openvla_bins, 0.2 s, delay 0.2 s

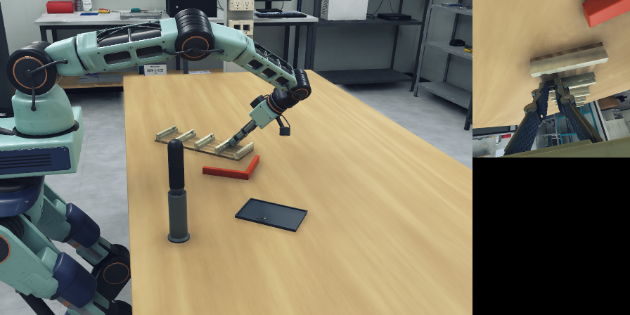R 2 -59 1485, -60 50 63, -49 39 -78, 14. Base. Camera 1330, 2 -92 -40

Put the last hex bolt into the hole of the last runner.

128 125 127 128 128 128 39 128 128 128
